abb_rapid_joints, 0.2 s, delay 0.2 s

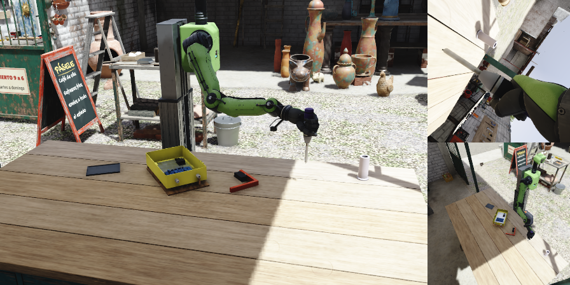R joints 29 39 64 -20 -58, 667 -607 1008, 43 -90 -11, 89 44 -10, 0, tips 36 63 103, 19 35 71, 5 34 70, -9 30 66. Torso joints 714. Base. Camera 731 -2218 1590, -26 89 -37, 96 26 -3
MoveAbsJ [29.3,38.9,63.6,-20.0,-57.5], vmax, fine, tool0;
g_MoveTo 0.0;
Set_thumb [35.9,62.7,103.3];
Set_index [19.4,35.0,71.3];
Set_middle [5.4,34.1,70.5];
Set_ring [-8.8,30.1,66.1];
Set_torso [714.3];
Set_base [0.0,0.0,0.0];

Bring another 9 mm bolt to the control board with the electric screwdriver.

MoveAbsJ [29.1,38.8,64.3,-20.8,-57.3], vmax, fine, tool0;
Set_thumb [34.6,65.4,101.9];
Set_index [20.6,45.9,56.3];
Set_middle [6.3,43.0,58.5];
Set_ring [-9.3,41.1,53.1];
Set_base [65.2,0.0,0.0];
